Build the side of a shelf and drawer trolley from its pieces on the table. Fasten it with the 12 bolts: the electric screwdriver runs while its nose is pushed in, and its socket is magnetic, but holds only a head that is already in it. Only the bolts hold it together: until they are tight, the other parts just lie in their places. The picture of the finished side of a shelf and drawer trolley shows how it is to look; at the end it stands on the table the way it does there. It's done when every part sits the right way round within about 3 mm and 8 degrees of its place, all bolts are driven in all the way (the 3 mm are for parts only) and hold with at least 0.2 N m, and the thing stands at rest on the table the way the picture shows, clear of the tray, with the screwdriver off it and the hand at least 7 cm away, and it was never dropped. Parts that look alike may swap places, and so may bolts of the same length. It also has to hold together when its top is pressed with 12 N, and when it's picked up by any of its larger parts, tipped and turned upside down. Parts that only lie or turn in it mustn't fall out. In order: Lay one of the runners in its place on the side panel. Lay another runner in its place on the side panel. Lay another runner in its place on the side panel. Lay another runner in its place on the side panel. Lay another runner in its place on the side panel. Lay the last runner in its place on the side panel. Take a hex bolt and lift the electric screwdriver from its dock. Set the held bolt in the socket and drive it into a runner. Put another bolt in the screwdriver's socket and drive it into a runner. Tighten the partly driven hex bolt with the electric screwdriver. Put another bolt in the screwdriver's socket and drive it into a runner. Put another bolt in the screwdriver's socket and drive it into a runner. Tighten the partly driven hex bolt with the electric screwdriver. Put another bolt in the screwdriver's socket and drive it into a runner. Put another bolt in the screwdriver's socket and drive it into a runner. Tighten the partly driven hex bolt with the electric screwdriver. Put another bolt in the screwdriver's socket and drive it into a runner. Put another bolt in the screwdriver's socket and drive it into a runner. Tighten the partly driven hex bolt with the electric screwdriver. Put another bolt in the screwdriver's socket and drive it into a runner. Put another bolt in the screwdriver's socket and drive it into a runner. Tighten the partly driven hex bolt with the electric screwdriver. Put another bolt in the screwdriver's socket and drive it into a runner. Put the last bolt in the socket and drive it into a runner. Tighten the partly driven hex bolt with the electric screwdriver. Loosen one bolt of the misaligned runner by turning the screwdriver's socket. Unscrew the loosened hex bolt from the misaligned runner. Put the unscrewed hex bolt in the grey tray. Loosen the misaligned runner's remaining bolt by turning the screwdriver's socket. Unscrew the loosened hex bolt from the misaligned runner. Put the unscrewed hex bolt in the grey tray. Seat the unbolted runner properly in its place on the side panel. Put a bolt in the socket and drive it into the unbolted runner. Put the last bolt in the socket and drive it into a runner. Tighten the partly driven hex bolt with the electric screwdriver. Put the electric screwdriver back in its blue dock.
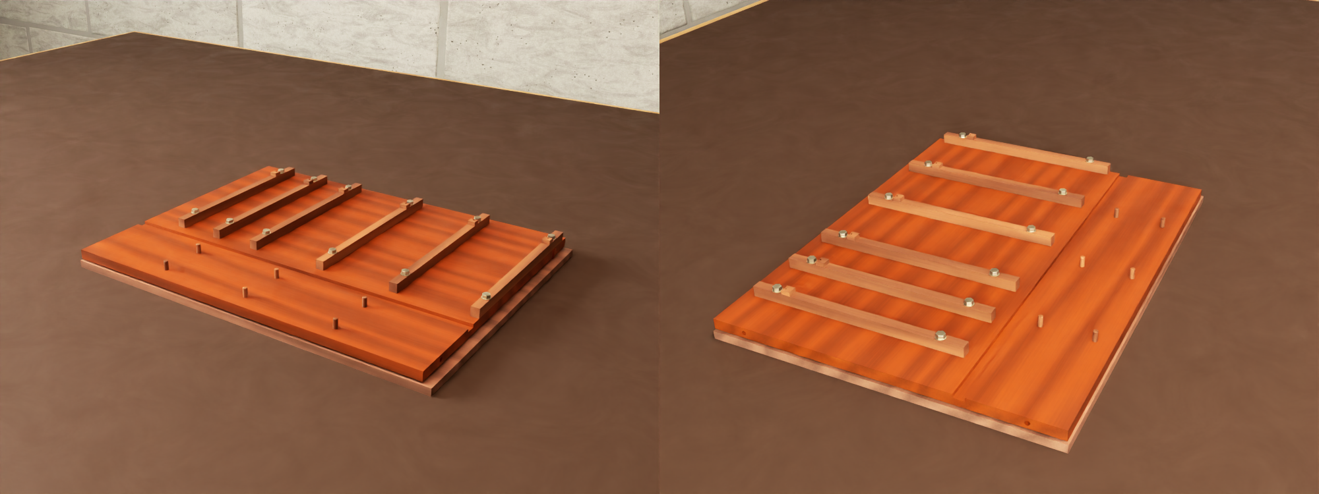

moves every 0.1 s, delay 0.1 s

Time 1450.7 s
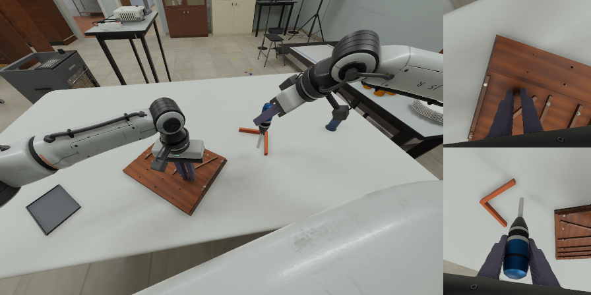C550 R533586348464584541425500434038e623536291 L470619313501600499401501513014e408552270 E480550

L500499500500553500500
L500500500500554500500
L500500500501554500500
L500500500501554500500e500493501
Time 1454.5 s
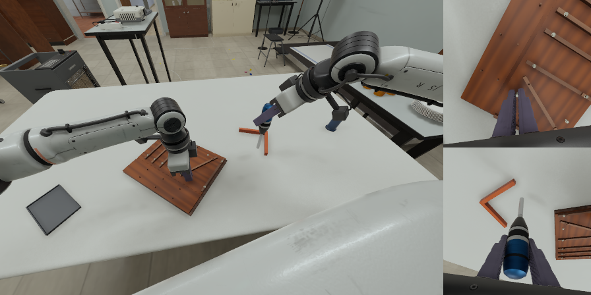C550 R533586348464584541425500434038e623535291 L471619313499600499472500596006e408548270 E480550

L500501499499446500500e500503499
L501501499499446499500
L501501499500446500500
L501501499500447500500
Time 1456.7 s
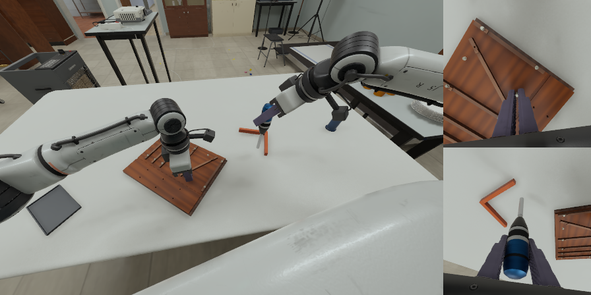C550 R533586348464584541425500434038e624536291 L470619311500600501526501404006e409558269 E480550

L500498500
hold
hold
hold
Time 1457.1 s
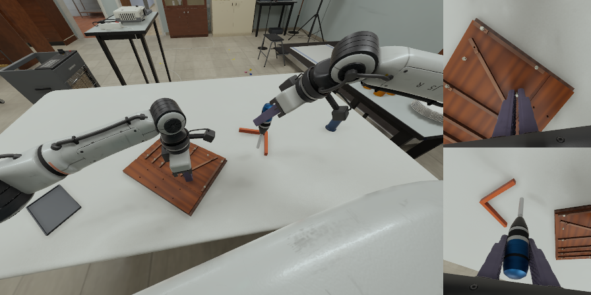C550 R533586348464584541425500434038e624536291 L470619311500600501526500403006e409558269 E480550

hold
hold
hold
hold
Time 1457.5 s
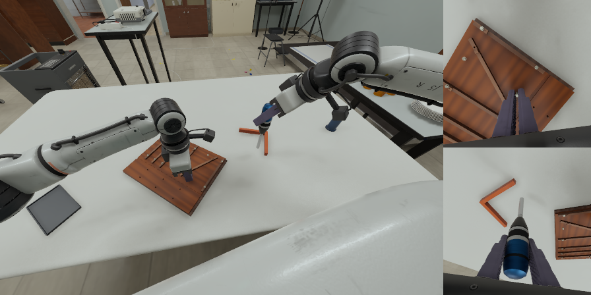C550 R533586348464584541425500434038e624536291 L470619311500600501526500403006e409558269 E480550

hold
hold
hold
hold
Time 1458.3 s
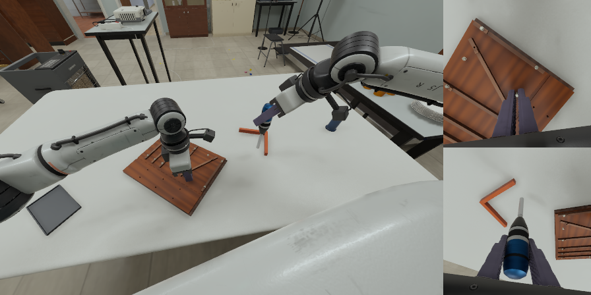C550 R533586348464584541425500434038e624536291 L470619311500600501526500403006e409558269 E480550

hold
hold
hold
hold
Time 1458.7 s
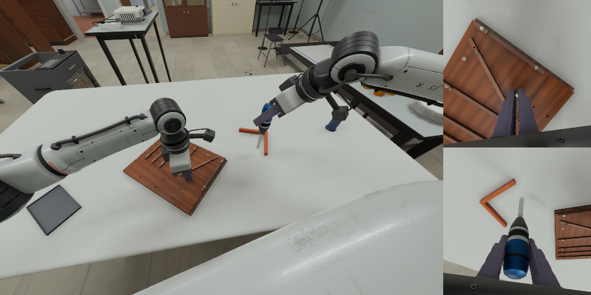C550 R533586348464584541425500434038e624536291 L470619311500600501526500403006e409558269 E480550

hold
hold
hold
hold
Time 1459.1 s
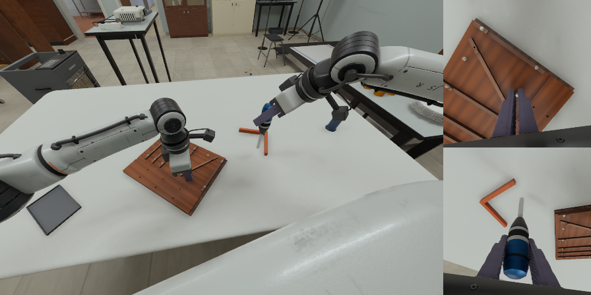C550 R533586348464584541425500434038e624536291 L470619311500600501526500403006e409558269 E480550

hold
hold
hold
hold
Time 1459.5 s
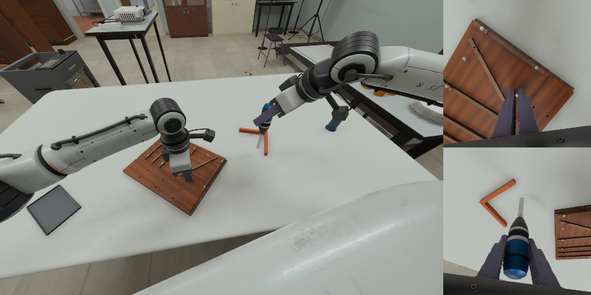C550 R533586348464584541425500434038e624536291 L470619311500600501526500403006e409558269 E480550

hold
hold
hold
hold
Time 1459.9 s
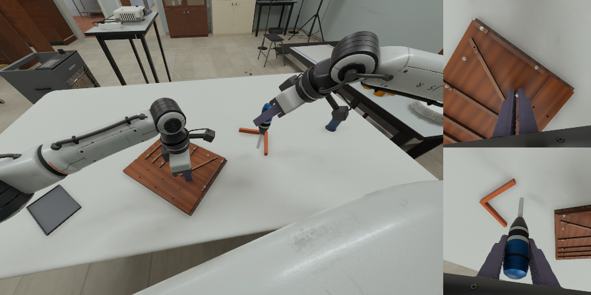C550 R533586348464584541425500434038e624536291 L470619311500600501526500403006e409558269 E480550

hold
hold
hold
hold
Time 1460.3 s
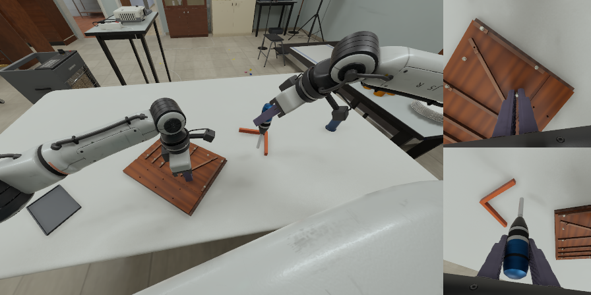C550 R533586348464584541425500434038e624536291 L470619311500600501526500403006e409558269 E480550

hold
hold
hold
hold
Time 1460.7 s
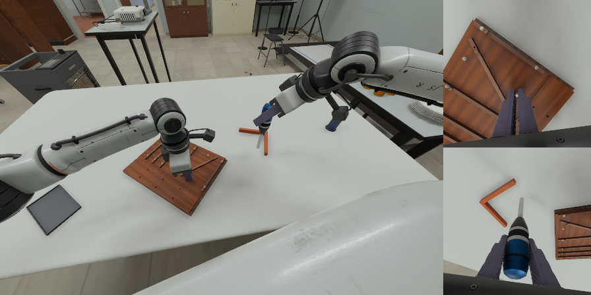C550 R533586348464584541425500434038e624536291 L470619311500600501526500403006e409558269 E480550

hold
hold
hold
hold
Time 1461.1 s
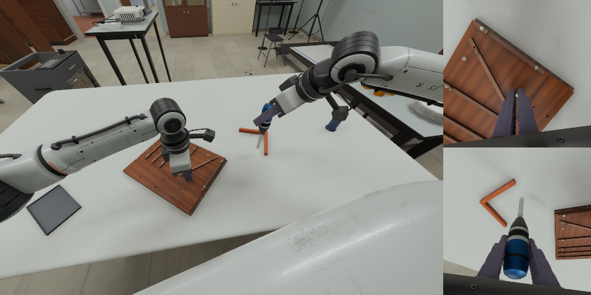C550 R533586348464584541425500434038e624536291 L470619311500600501526500403006e409558269 E480550

hold
hold
hold
hold
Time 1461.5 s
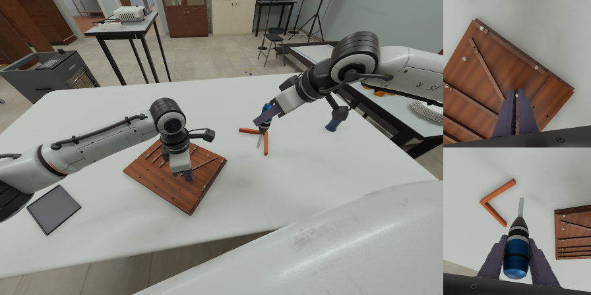C550 R533586348464584541425500434038e624536291 L470619311500600501526500403006e409558269 E480550

hold
hold
hold
hold
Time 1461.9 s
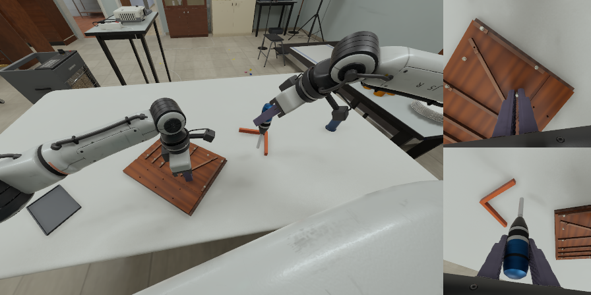C550 R533586348464584541425500434038e624536291 L470619311500600501526500403006e409558269 E480550

hold
L500499500
L500500500
hold
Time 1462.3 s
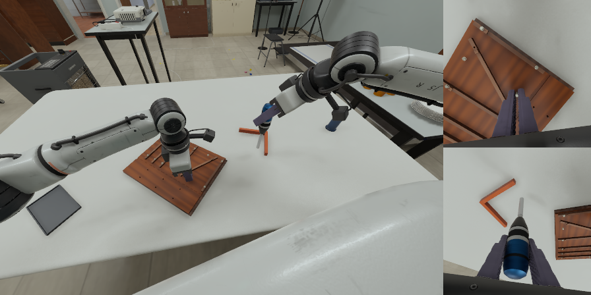C550 R533586348464584541425500434038e624536291 L470619311500600501526500403006e409558269 E480550

L500501500500500500515
L500501500500500500508
hold
hold
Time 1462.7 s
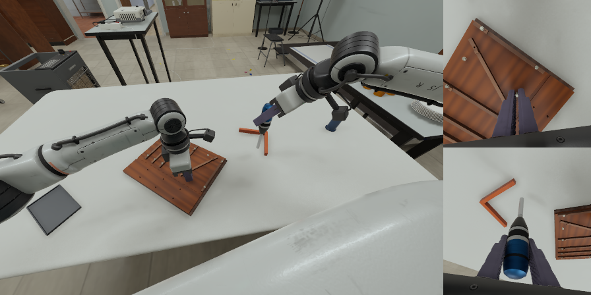C550 R533586348464584541425500434038e623536291 L470619311500600500526500403006e409558269 E480550

hold
hold
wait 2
L500500500500507500500
L500500500500527500500
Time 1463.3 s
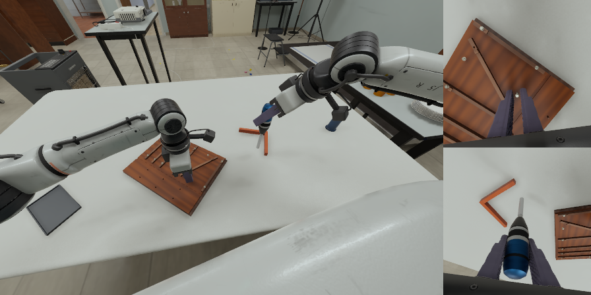C550 R533586348464584541425500434038e624536291 L470619311500600501526500403014e409558269 E480550

L500499500500546500500
L500499500500553499500
L500500500500554499500e498491501
L500500499500554500500
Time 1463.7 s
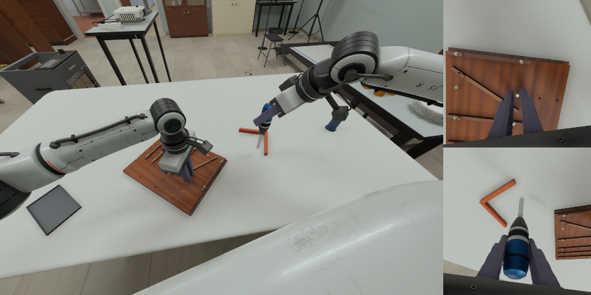C550 R533586348464584541425500434038e623536291 L469619312501600500467500405014e409556269 E480550

L500499500500554500500
L500500500500554500500
L500500500500554500500
L500500500500554500500e500492502
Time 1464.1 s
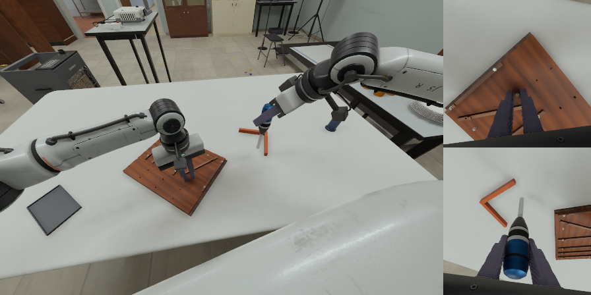C550 R533587348464584541425500434038e624536291 L469619313501600499408501461014e408554269 E480550

L500499500500553500500
L500500500500553500500
L500500500500554500500
L500500500501554500500e500494501
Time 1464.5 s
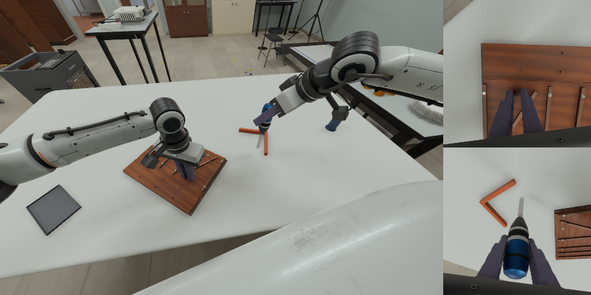C550 R533586348464584541425500434038e624536291 L470619313500600498409501541014e408551270 E480550

L500500500501554500500
L499500499500554500500
L500500499500554500500
L500499500500554500500e501494501
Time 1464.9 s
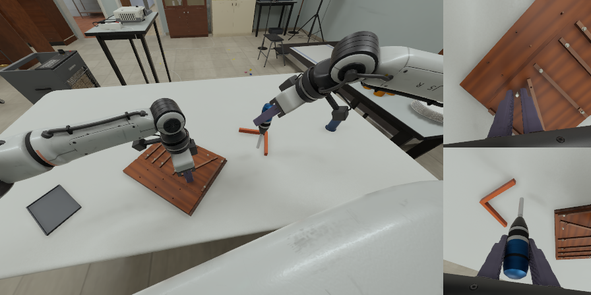C550 R533586348464584541425500434038e623536291 L472619313500600499469501595014e408549270 E480550

L500499500500554501500
L500500500501553500500
L500501500500553500500
L499500500500554500500
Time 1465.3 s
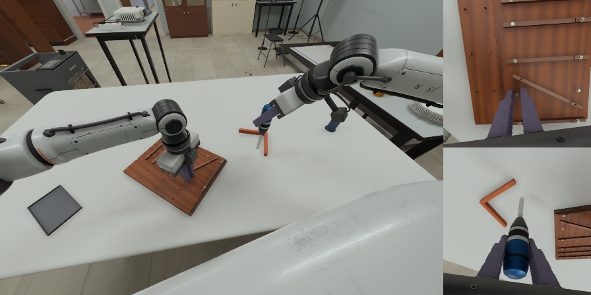C550 R533587348464584541425500434038e623536291 L472620312499600500549500587014e408548271 E480550

L500500500500554500500e499494501
L500500500500554500500
L500499500500554500500
L500498500500554500500
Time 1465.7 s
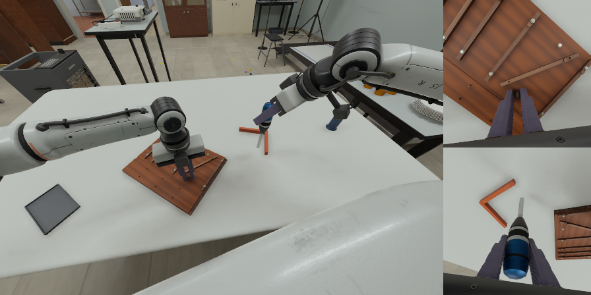C550 R533585348464584541425500434038e623535291 L472618311499600501597501523014e408544271 E480550

L500500500500547500500e500496500
L500500500500526500500
L500500500500508500500
hold
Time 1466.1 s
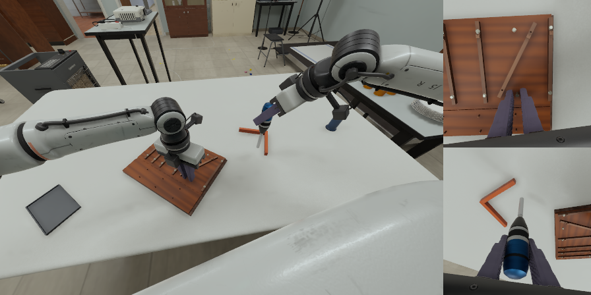C550 R533586348464584541425500434038e623535291 L471618311500600501592501460014e408544271 E480550

L500500500500499500486
hold
hold
hold
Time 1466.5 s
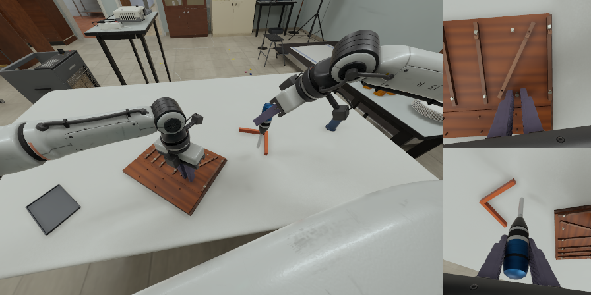C550 R533586348464584541425500434038e623535291 L471618311500600501591501460008e408544271 E480550

hold
hold
hold
L500498500
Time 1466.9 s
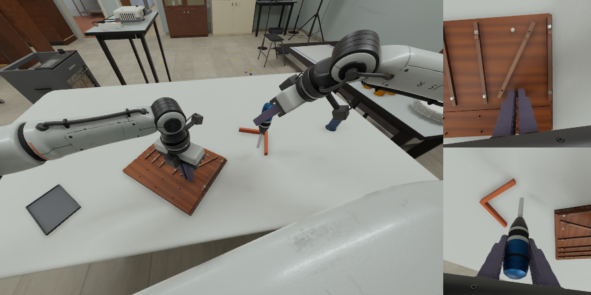C550 R533586348464584541425500434038e623535291 L471618311500600501592501460006e408544271 E480550

L500497501500494500500
L500497501500473500500
L500498500501454500500
L500498500501447500500e499500499
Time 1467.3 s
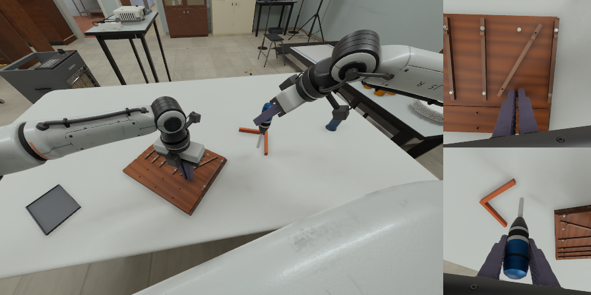C550 R533586348464584541425500434038e623535291 L471618311499600500597501477006e409544271 E480550

L500498500500446500500
L500498500500446500500
L500499500500446500500e499502500
L500498500500446500500
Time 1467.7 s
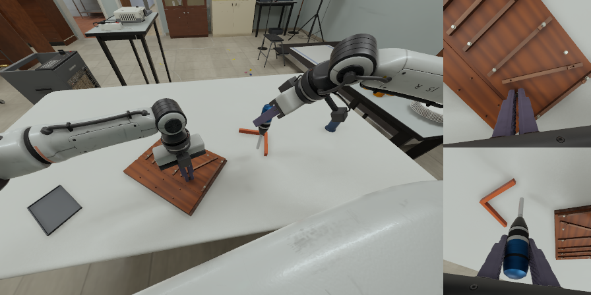C550 R533587348464584541425500434038e624536291 L472619311499600500583501556006e409547271 E480550

L500498499500446500500
L500498500501447500500
L500499500500447500500e500501499
L500499500500446500500
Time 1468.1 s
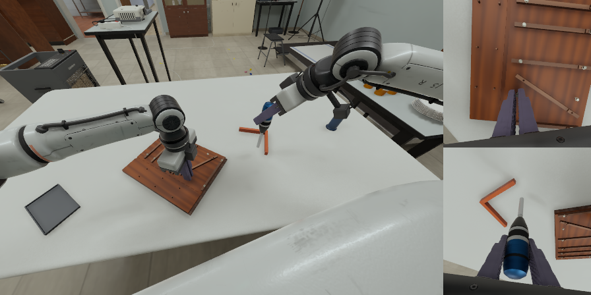C550 R533585348464584541425500434038e623535291 L472617313499600500515500599006e408547271 E480550

L500499499500446500500
L500500499500446500500e500503500
L501498499499446500500
L501498499500446500500
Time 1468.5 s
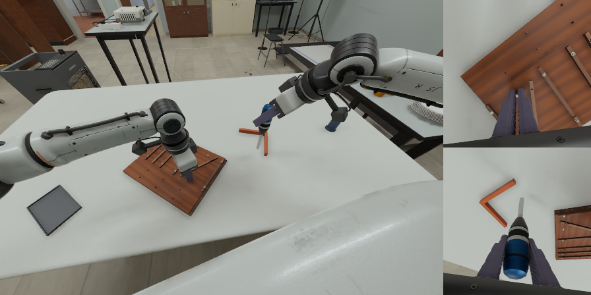C550 R533587348464584541425500434038e624536291 L471619313499600499437500578006e408549270 E480550

L501498499500446500500
L500499499500446499500e499503499
L500499499500446499500
L500498499500447499500
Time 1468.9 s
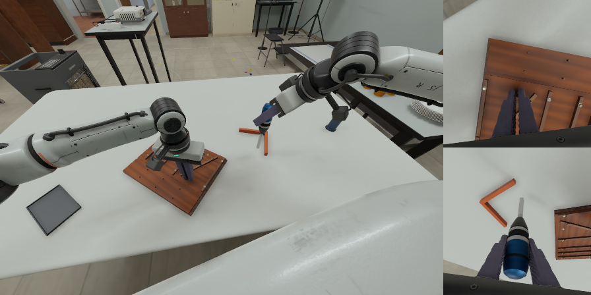C550 R533586348464584541425500434038e624535291 L470619313500600499400500506006e408551270 E480550

L500498499500447500500
L500499499499446500500e501503500
L501499500500446499500
L501498500500446499500
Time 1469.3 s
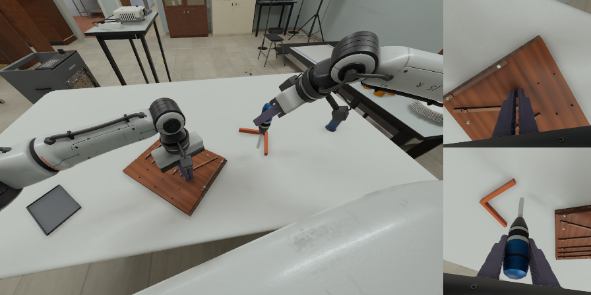C550 R533586348464584541425500434038e624536291 L469618312501600500428500430006e408553270 E480550

L500498500500446500500
L500499500500446500500e501504500
L500499500500453500500
L500498500500474500500
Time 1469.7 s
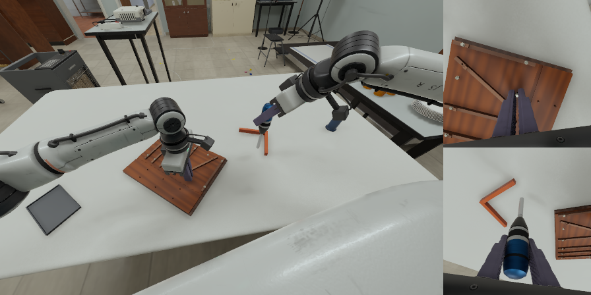C550 R533586348464584541425500434038e624535291 L470618311501600500503500400006e409556269 E480550

L500498500500492500500
hold
hold
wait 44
L500500500
